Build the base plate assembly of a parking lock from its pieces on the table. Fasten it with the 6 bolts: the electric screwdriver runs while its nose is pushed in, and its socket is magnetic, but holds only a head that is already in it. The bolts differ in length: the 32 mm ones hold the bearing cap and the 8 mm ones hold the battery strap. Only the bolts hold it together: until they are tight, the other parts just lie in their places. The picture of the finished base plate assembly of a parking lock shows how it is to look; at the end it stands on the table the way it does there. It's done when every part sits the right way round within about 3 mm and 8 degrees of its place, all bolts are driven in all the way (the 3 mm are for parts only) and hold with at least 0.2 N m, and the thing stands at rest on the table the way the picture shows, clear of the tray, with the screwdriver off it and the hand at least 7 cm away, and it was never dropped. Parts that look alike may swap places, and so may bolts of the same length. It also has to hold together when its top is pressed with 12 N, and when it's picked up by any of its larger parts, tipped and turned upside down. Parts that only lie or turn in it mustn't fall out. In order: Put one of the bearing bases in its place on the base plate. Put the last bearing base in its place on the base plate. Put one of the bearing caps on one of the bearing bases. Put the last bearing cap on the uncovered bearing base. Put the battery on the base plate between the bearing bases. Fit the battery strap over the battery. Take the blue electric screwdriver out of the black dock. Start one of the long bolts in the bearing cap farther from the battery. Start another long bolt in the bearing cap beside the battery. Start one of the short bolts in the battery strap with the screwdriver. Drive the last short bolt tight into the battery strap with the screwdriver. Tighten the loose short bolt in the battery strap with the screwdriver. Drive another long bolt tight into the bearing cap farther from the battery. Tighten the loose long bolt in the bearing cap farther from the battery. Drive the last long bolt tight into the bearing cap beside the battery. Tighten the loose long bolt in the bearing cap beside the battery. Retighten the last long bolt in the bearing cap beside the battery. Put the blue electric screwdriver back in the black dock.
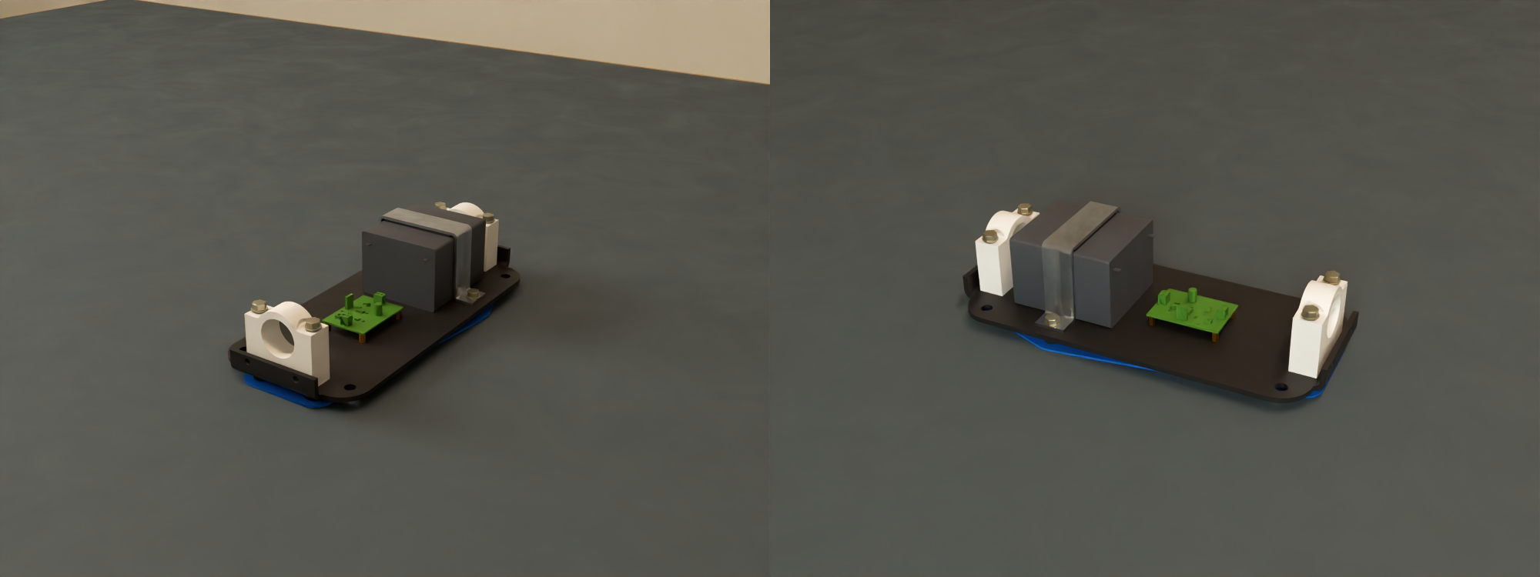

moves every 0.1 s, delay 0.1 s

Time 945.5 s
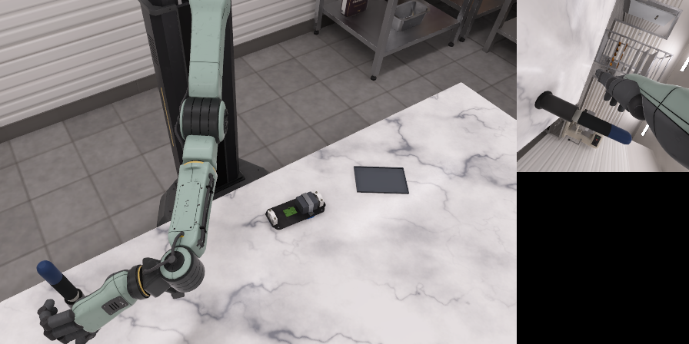C549 R403709352418533546452503412000t579615596i530597626m506601633r483594627e470667436

hold
hold
hold
hold
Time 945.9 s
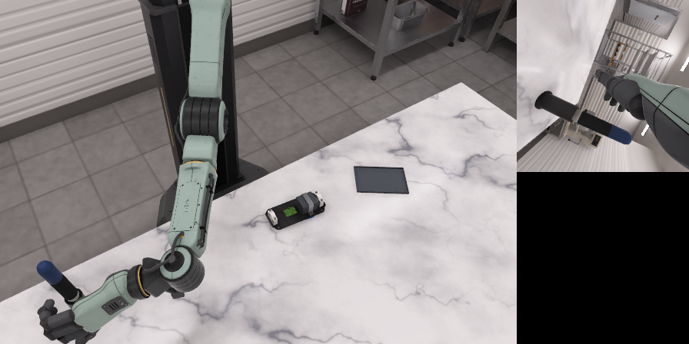C549 R403709352418533546452503412000t579615596i530597626m506601633r483594627e470667436

done
